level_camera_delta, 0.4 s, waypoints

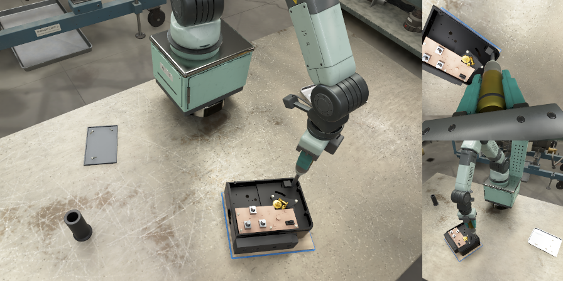R 277 604 420, 9 99 9, 60 -12 79, 33. Camera 829, 6 80 60, 100 -8 0

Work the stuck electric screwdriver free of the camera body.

R500500500502500499467
